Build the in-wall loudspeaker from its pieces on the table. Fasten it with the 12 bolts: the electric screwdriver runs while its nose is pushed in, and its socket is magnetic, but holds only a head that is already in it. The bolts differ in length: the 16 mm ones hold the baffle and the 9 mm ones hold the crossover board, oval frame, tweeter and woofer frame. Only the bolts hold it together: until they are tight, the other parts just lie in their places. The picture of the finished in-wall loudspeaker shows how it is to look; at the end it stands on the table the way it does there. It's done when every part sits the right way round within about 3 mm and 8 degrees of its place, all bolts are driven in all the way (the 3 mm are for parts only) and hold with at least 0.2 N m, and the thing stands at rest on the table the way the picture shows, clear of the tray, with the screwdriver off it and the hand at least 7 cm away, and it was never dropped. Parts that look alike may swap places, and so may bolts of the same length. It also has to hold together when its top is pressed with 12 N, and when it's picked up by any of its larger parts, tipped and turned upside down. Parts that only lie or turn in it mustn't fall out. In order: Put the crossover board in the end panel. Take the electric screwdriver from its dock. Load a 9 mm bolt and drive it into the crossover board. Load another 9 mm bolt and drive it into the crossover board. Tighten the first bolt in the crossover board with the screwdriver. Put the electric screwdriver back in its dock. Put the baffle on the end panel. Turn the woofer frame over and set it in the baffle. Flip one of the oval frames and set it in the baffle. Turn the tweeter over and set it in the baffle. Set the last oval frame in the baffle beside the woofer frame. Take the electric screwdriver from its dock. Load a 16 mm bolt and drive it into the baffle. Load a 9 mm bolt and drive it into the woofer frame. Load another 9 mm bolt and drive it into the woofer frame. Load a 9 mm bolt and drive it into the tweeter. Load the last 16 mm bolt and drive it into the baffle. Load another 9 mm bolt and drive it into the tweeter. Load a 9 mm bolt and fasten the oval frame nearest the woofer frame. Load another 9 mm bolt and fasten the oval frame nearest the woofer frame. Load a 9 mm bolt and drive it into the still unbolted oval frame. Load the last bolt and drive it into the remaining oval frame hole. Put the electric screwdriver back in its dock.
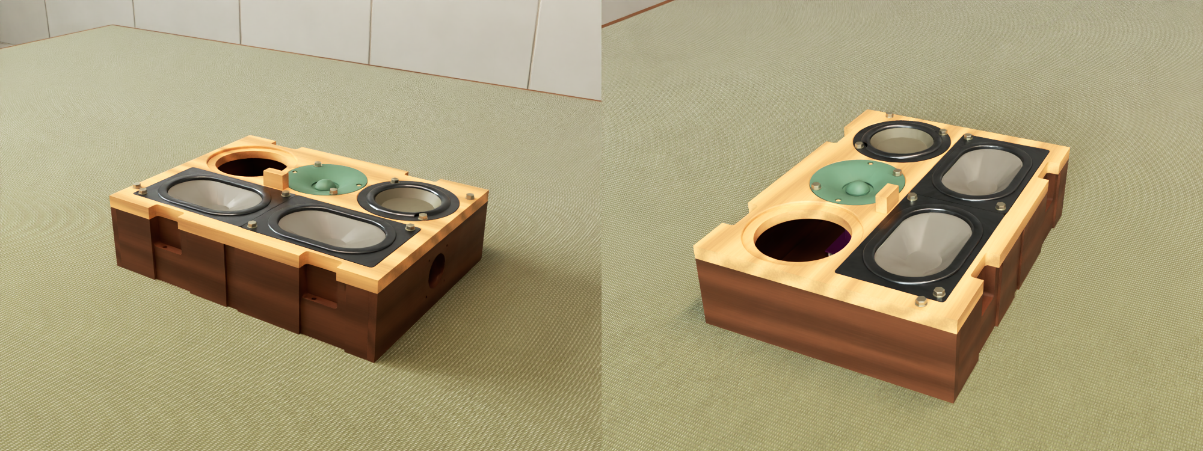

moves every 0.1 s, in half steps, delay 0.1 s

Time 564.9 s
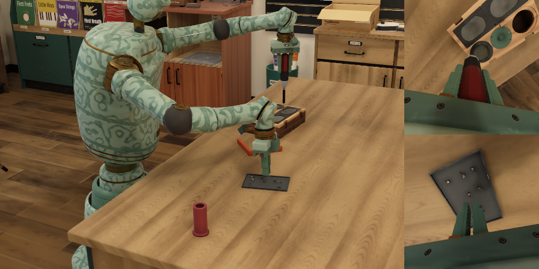C522 R546707663501600496540503592006e477644634 L575660813499600499400499496031e512621843

hold
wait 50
R498510499 L496498505
R496522499 L496498511
R496524499 L497500509
R498518499 L496500505
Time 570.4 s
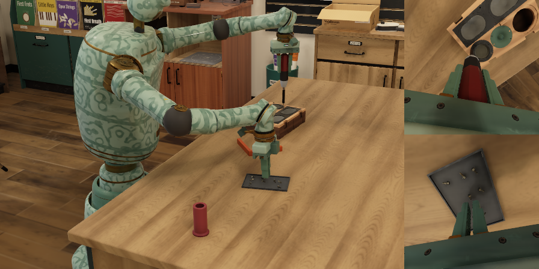C522 R545711663501600496540503592006e476646634 L574660814499600499400499496031e512622844

R498514499 L497500501
R498510499
R498508499 L498498499
R500508500 L497498501
L497498501
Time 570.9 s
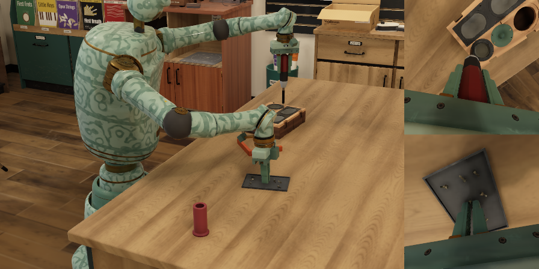C522 R545714662501600496540503592006e476648635 L574661814499600499400499496031e512622844

R499502502500500500504 L498498499
R497502501502500501504
R498502499502500501490 L500498500
L500500500
L498500499
